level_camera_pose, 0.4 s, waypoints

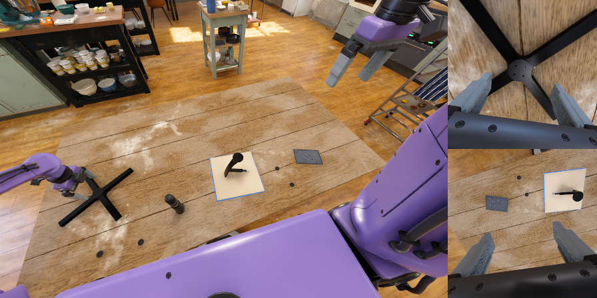R 329 220 376, 0 100 0, -96 0 -27, 94. L -623 664 238, 0 100 0, -9 0 100, 94. Base. Camera 756, 0 83 56, 100 0 0
R582555344500600500404500473094 L344666309500600500491500600094 B500500500

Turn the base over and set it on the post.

L344685308500600500490500599089
